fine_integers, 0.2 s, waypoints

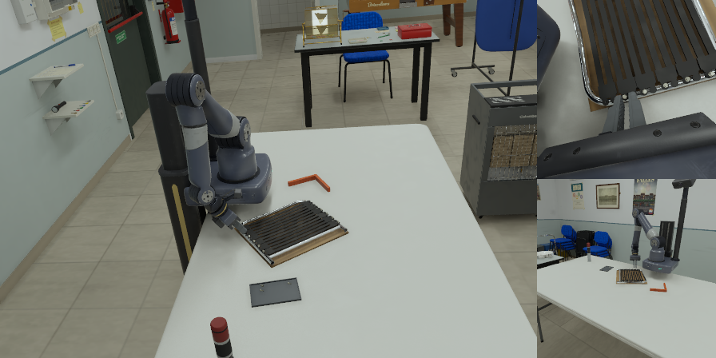R 88 -212 46, 43 30 -85, 57 -82 0, 10. Base. Camera 399 -1564 986, -13 87 -48, 99 9 -10
8795,-21184,4634,-27432,-8654,-7763,1014,0,0,0

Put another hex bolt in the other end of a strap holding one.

8796,-21187,4636,-27437,-8655,-7752,1014,5,12,0
